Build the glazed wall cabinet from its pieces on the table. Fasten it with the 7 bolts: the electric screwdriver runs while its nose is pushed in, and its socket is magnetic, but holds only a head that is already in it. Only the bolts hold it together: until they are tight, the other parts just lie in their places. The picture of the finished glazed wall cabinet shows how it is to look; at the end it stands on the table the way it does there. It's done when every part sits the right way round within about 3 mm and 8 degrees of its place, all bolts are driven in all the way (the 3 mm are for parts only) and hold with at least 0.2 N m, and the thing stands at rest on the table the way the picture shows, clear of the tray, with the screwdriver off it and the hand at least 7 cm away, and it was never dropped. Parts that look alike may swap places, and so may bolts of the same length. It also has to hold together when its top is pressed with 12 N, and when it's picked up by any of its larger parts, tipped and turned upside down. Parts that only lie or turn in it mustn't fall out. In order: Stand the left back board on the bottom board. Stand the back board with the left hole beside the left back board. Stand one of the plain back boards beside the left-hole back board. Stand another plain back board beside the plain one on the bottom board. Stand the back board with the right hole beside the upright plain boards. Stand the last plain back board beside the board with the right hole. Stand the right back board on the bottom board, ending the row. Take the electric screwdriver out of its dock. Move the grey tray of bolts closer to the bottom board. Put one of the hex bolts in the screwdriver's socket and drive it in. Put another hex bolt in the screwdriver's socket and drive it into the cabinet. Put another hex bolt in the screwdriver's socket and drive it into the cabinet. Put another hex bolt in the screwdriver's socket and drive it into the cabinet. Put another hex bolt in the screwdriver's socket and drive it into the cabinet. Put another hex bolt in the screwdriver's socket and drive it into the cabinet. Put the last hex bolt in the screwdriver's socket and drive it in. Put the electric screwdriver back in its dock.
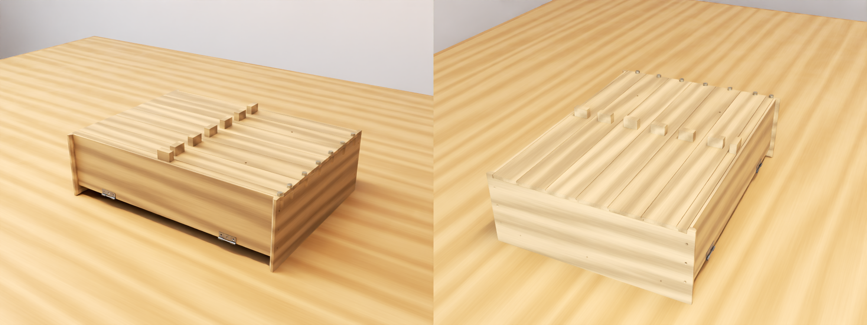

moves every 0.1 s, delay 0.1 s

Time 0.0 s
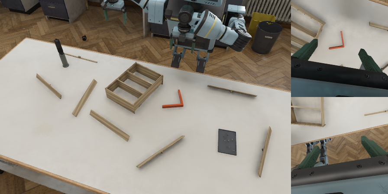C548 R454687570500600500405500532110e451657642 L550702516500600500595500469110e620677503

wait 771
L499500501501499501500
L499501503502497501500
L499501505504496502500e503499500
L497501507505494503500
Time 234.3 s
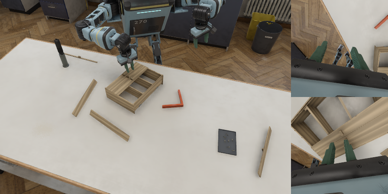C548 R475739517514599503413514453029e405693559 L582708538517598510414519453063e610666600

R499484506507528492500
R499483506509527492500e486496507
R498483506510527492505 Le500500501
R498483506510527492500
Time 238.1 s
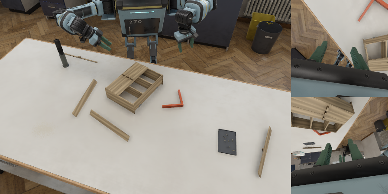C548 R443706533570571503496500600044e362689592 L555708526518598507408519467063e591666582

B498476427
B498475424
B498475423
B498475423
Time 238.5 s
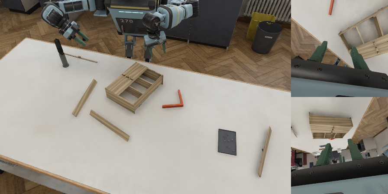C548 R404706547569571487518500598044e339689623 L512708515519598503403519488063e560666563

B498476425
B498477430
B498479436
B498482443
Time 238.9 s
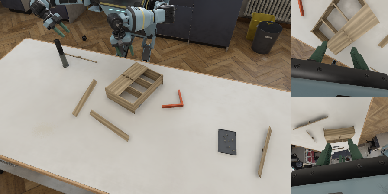C548 R369706570565571472540500592044e322689659 L467708515519598498402519510063e524666550

B499485452
B500488462
B500491473
B500494484
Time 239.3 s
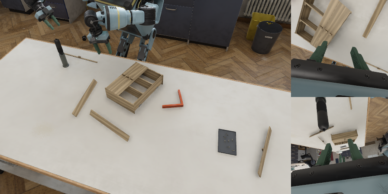C548 R349706590560571462553500585044e316689684 L437708521519598495405520525063e500666546

hold
hold
hold
hold
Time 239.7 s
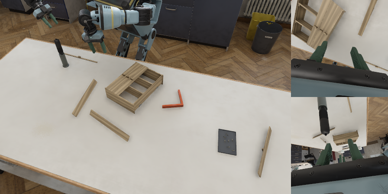C548 R346706594559571461556500583044e316689689 L432708522519598495406519528063e495666546

hold
hold
hold
hold
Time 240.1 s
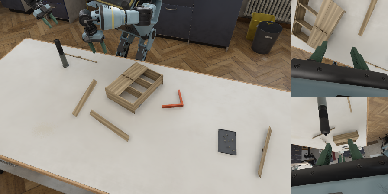C548 R346706594559571461556500583044e316689689 L432708522519598495406519528063e495666546

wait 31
L497505500
L492513500
L486524500
L480533500
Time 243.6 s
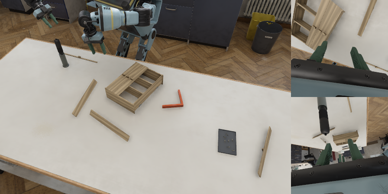C548 R346706594559571461556500583044e316689689 L430711522518598495406519528063e494667546

L477538501
L476539501e479516500
L476539501
L477539501
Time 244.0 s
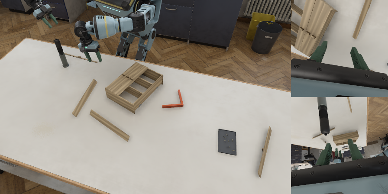C548 R346706594559571461556500583044e316690689 L421727522519598495406519528063e485674545

L477539500
L477541500e476520504
L479537501
L483530501
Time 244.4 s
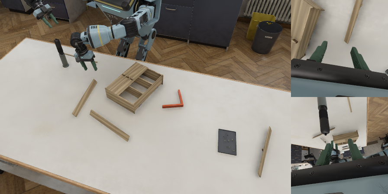C548 R346706594559571461556500583044e316689689 L411744522519598495406520528063e474683546

L488522500
L491514500
L494509500
L495507501
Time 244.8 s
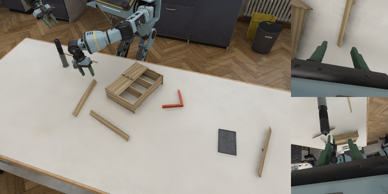C548 R346706594559571461556500583044e316689689 L405754523519598495406519528063e467690548

hold
L499502500
hold
L500500500
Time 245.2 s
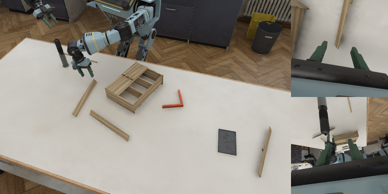C548 R346706594559571461556500583044e316689689 L404756523519598495406519528063e466691549

hold
hold
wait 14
L500501500500500500492
L501506500
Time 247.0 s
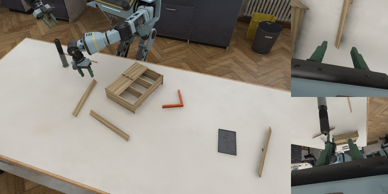C548 R346706594559571461556500583044e316689689 L404756523519598495406519528062e466691549

L503512499500500500482
L505519497
L505524497500500500489
L504525498e502509499
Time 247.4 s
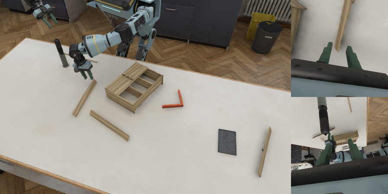C548 R346706594559571461556500583044e316689689 L405763522519598495406519528031e467694548

L503521499
L503517499
L503513499
L502511499
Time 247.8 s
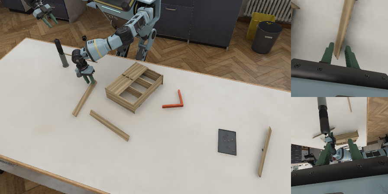C548 R346706594559571461556500583044e316690689 L407772521519598495406519528030e467698548

L501507499499500501503
L500505500
L500503500500500500496
hold
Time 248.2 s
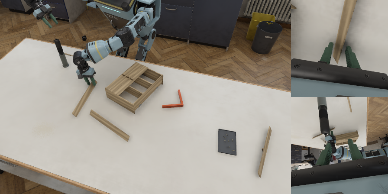C548 R346706594559571461556500583044e316690689 L407775521518598494406519528033e468700548

hold
hold
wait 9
L500500500500500500482
hold
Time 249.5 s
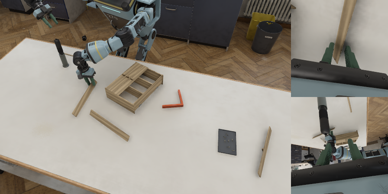C548 R346706594559571461556500583044e316690689 L407775521518598494406519528029e468700548

L500498500500500500472
L500497500
L499499501
hold
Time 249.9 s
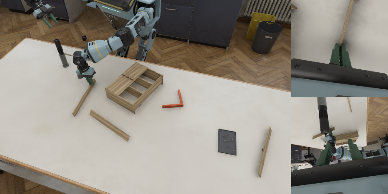C548 R346706594559571461556500583044e316690689 L407774521518598494406519528004e468700548

hold
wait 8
L500499500
L500494500
L500488500
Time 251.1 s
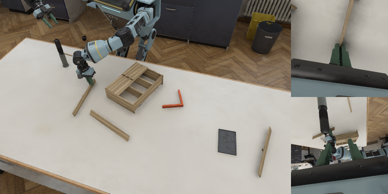C548 R346706594559571461556500583044e316690689 L407774521518598494406519528003e468700548

L500481500
L499475501
L498470506502501501500
L497466512504501502500
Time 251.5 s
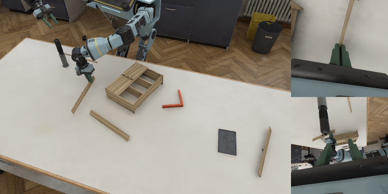C548 R346706594559571461556500583044e316690689 L407766521518598494406519528003e469696547

L495464520506501503500e506480499
L492465528508502505500
L491464531509502506500
L491464531509502506500
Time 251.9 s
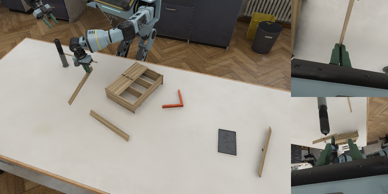C548 R346706594559571461556500583044e316690689 L404751530513599502406511531003e472688546

L491462531509502506500e505485501
Re500501500 L491463532510502506500
L492463532510502506500
L493465532509502506500e504489501
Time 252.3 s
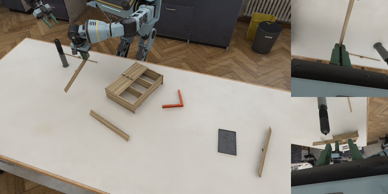C548 R346706594559571461556500583044e316690689 L400734544503599516406498535003e475682546

L492462532509502507500
L491464533509502507500
L492464533509502506500e500490503
R501499498500500499500 L493463533509502507500
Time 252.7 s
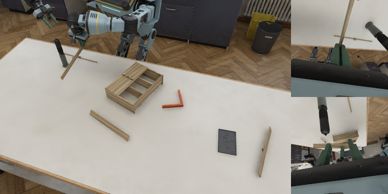C548 R346706594559571461556500583044e316690689 L397718558494596529408484536003e476678547

R510489488502501493500 L493463532509502507500
R520479475505503486500 L492463531509502507500e499491504
R525474467507503482500e506493462 L492463530509502507500
R525473466507502481500 L492462530509502507500
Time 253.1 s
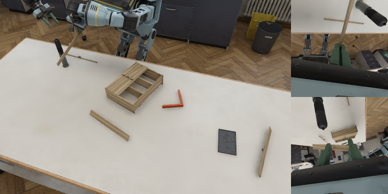C548 R350702588565566462557491582044e316690682 L393702572486590542412470536003e476673548

R522476471506502484500 L493467527507501507500
R518485478506501487500 L495477522506501505500
R513486484504501491500 L496481516504501504500
R509490488502501494500 L497487511503500503500
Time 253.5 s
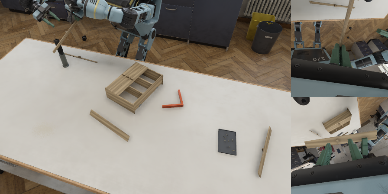C548 R360691576579552467554469578044e320688667 L391688584479583551416458534003e474669550

R505493492501500496500 L498492508502500502500
R503496496501500497500 L498495505
R502498498 L498497502501500501500
hold
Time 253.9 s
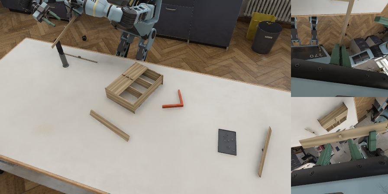C548 R362688572582547468552463577044e321688663 L390684588477581554417454533003e473669551

hold
hold
hold
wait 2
B500501500
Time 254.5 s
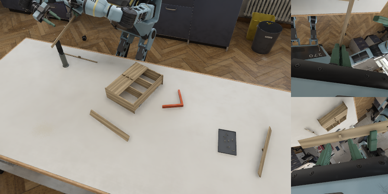C548 R363688572582547467552463577044e322688662 L389683588476580555418453532003e473669550

B499503500
B498506500
B498508500
B497510500
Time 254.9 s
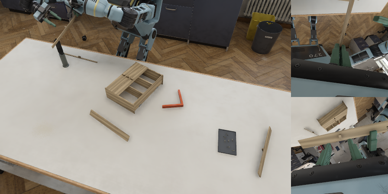C548 R364688571582547467552463577044e323688662 L391683587476580555418453532003e475669550

B497512500
B496515500
B496517500
B495519500
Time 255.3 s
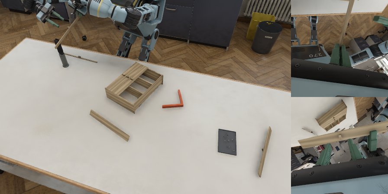C548 R370688569582547467552463577044e328688660 L396683585476580555418453532003e480669548

B495520500
B494522500
B493524500
B493526500
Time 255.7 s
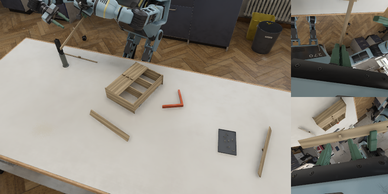C548 R379688566582547467552463577044e337688657 L405683582476580555418453532003e488669545

B493528500
B492529500
B492531500
B492532500
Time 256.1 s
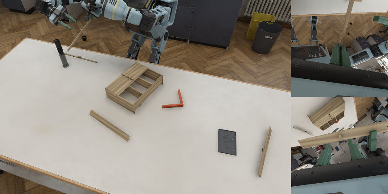C548 R391688562582547467552463577044e348688653 L418683578476580555418453532003e500669541

B491533499
B491534499
B490536500
B490537500
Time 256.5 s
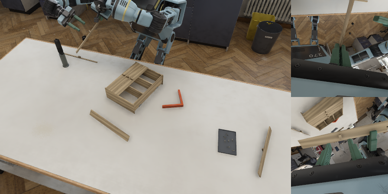C548 R405688557582547467552463577044e363688649 L432683573476580555418453532003e514669536

B490538500
B490538500
B490538500
B490539500
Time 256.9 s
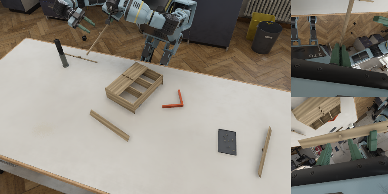C548 R422688552582547467552463577044e379688643 L449683568476580555418453532003e531669531

B489540500
B489540500
B489540500
B490540500
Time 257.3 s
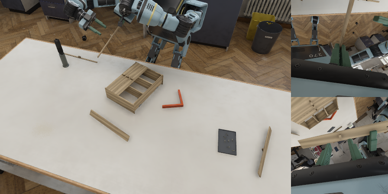C548 R439688546582547467552463577044e396688637 L466683562476580555418453532003e548669525

L500500500 B490540500
B489540500
B489539500
B490539499
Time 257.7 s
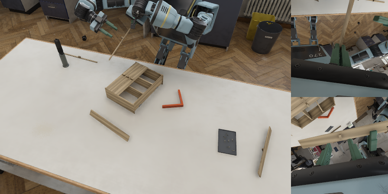C548 R456688540582547467552463577044e413688631 L483683556476580555418453532003e565669519

B490538499
B490538500
B490537500
B490536500
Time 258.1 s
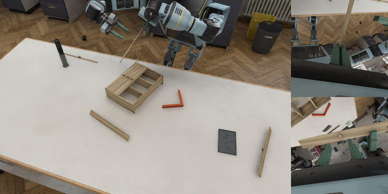C548 R473688534582547467552463577044e430688626 L499683550476580555418453533003e581669514

B491534500
B491533500
B492532500
B492531500
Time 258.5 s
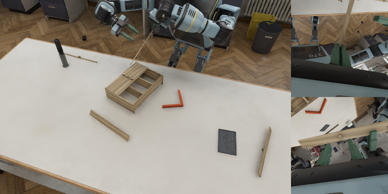C548 R487688530582547467552463577044e445688621 L514683546476580555418453533003e597669508

B492529500
B493527500
B493526500
B493524500
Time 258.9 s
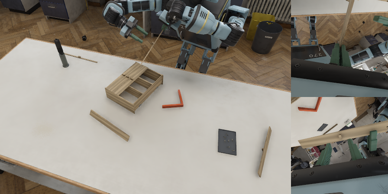C548 R500688525582547467552463577044e457688617 L527683541476580555418453533003e609669504

B494522500
B495521500
B495519500
B496516500
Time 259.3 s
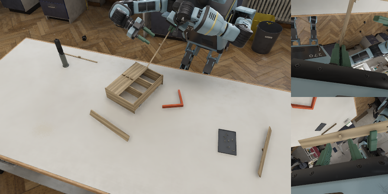C548 R509688522582547467552463577044e467688613 L536683538476580555418453533003e619669501

B496514500
B497512500
B497510500
B498508500
